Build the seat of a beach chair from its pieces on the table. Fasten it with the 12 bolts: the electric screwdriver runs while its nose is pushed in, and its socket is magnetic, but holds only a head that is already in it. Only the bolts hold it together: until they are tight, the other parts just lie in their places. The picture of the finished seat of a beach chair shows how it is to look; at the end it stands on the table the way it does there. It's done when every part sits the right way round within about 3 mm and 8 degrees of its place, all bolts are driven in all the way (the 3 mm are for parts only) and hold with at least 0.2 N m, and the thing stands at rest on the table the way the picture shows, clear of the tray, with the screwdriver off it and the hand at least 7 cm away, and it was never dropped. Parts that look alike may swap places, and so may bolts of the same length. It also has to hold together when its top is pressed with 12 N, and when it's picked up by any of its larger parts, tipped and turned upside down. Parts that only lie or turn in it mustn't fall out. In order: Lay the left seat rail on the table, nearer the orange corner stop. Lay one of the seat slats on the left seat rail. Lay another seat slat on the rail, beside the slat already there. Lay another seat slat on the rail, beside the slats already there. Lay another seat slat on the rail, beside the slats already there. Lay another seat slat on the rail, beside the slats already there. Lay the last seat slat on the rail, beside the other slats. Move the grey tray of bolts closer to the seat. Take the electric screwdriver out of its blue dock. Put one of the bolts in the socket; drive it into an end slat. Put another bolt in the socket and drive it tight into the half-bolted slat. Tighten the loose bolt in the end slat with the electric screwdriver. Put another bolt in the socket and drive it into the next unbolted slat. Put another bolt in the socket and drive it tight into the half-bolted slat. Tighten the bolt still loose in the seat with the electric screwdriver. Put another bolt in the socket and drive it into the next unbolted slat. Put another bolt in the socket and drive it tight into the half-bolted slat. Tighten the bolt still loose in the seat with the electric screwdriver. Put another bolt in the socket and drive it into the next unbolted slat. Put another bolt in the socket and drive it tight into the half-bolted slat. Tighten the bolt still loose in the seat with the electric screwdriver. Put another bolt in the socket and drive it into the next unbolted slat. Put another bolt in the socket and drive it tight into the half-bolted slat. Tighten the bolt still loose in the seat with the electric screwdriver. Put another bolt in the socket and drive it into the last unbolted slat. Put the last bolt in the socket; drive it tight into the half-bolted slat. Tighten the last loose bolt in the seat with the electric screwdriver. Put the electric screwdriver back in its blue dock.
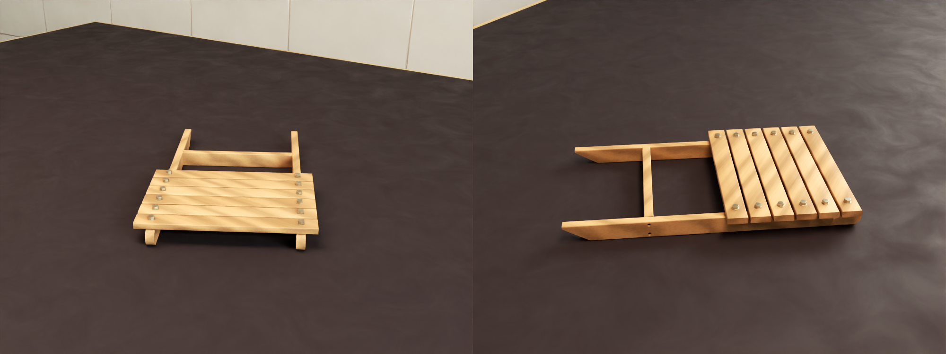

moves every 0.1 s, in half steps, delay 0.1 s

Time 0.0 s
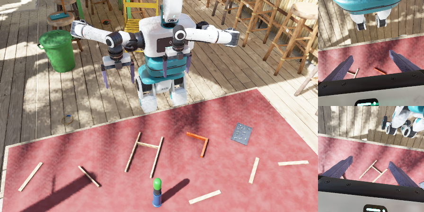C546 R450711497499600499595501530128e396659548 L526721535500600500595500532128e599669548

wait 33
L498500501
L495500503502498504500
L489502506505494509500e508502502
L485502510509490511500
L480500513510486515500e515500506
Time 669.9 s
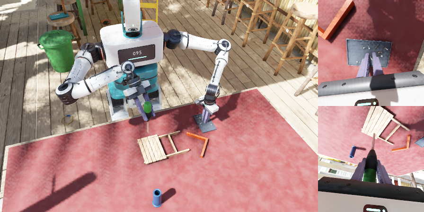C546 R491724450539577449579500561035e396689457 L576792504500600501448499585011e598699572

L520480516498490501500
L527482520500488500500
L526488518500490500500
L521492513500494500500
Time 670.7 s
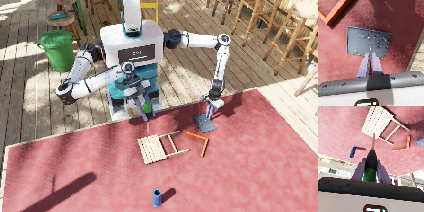C546 R491724450539577449579500561035e396689457 L583788509500600500441500581011e598695579

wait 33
L500500500500498500500
L496502497500496500500
L491504496500492500500
L487508493502490499500
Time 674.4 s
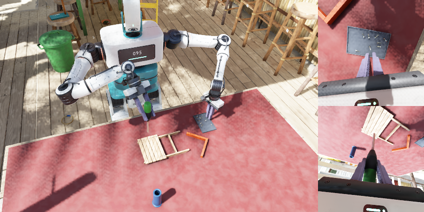C546 R491724450539577449579500561035e396689457 L582788509500600500440500580011e598695578

L486510492502488499500
L490512494499490498500
L496512497
L498512501500500500500
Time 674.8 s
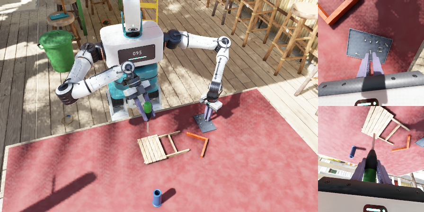C546 R491724450539577449579500561035e396689457 L580790507501600500433500575011e598697576

L500512500
L500508500
L500504500500500500489
hold
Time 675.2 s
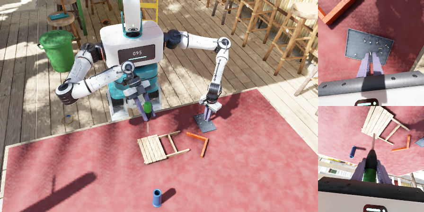C546 R491724450539577449579500561035e396689457 L580792507501600501433500575011e598698575

hold
hold
hold
L500496500
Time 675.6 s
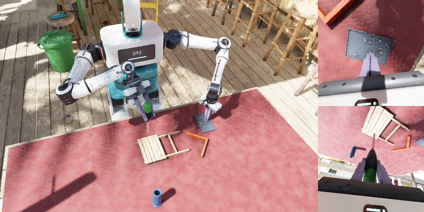C546 R491724450539577449579500561035e396689457 L580792507501600500433500575002e598698575

L500486500
L493472495497500504500
L479464487494502510500
R501498502 L458466473488502520500
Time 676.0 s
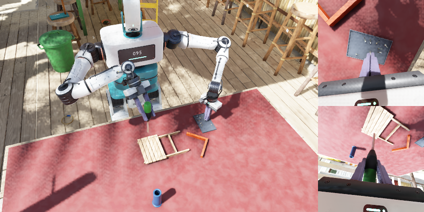C546 R491724450539577449579500561035e396689457 L578788506498600499433500575002e598697576

R503500501 L434474459481504531500
R511500503e512492498 L419480449475504537500
R527502508 L413484445472504541500e501500502
R544504514 L411482446473504542500
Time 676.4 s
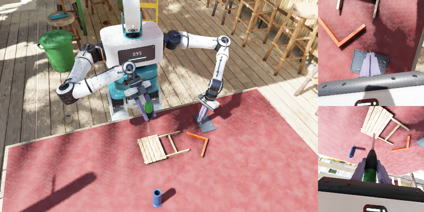C546 R493724450539577449579500561035e397689456 L564783497475596484436496577002e598697577

R556504519 L413478445470504541500
R562508521 L412482448470504541500
R563508520 L411480446470504541500
R553506517 L413478445470504541500
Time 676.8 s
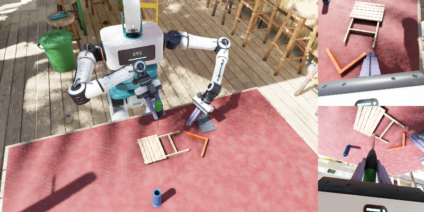C546 R505726455538577449579500561035e410688456 L545778485447578466440494580002e598699576

R537502514 L413478445469502540500
R520500507 L415478446469502540500
R506500503 L415476446469502540500
L416476448469500540500
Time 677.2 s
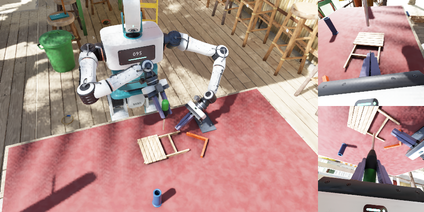C546 R512727457538577449579500561035e420689457 L526774472427549453444496583002e596709571

L419476453470500537500e446606489
L434478463476500531500
L456486474483500523500e448576497
R500498500 L475492484489500513500
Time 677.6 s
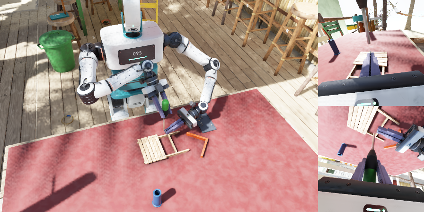C546 R512727457539577449579500561035e420689457 L511769463418519446445498584002e586729567

L490498494
hold
hold
hold
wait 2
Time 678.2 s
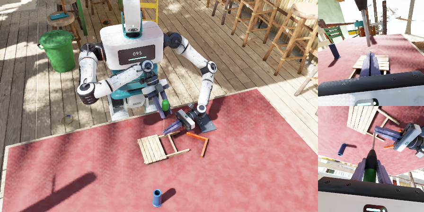C546 R513727457539577449579500561035e420689457 L509769461417515446445499584002e581735567

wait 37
R498500501
R498506501
R500510500
R500514500
R498514501
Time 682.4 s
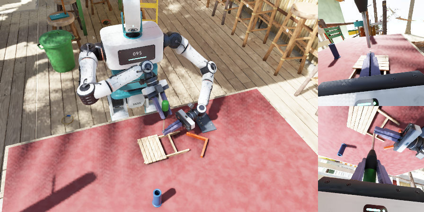C546 R512728457539577449579500561035e419690457 L509769461417515446445499584002e581735567

R499510503 L500498500
R501506502
R500504500
R498502501
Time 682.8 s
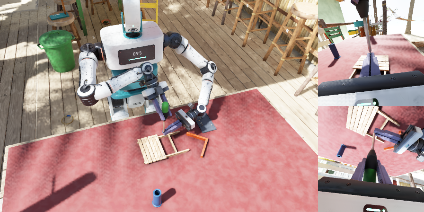C546 R512731457539577449579500561035e419691457 L509768461417515446445499584002e581735567

R498502501500496500500 Le493508504
R501502502500490500500 L500498500500504500500
R502502504500480500500 L500498500498512501500e489510483
R503500505500472500500 L499498498498520501500
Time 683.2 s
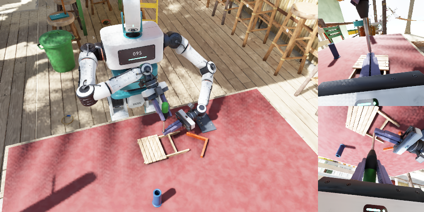C546 R513731457541577451577500564035e418692457 L509769461417515447446499584002e581736567

R503500505500468500500 L497498499500524500500
R503500505503466501500 L498498501500524500500
R505500504503468501500 L498498501500524500500
R503500505502468499500 L498498501500524500500
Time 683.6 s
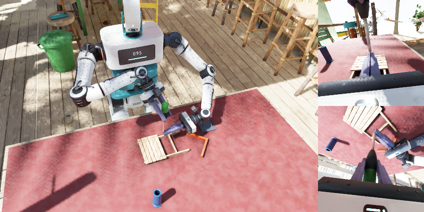C546 R513732458551577461560501580035e409693456 L509769461409515462461499592001e579737558

R504500507502468499500 L498498501498524501500
R503500505502468499500e469498501 L498498501498524501500
R503500505500468500500 L499500498500524500500
R503498505500468500500 L499498498500524500500
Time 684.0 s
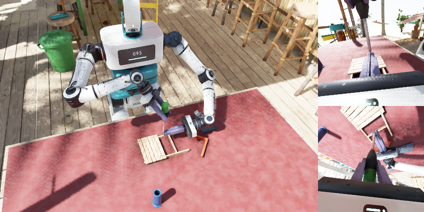C546 R514732460559577475539500592035e402693456 L509769461403515480480500598001e575737547

R501496506502468499500 L500500500500524500500
R501498506501474497500 L500502500502522499500e468482442
R500500504501484497500 L500502500502518499500
R500500504502492499500 L498500501500510500500
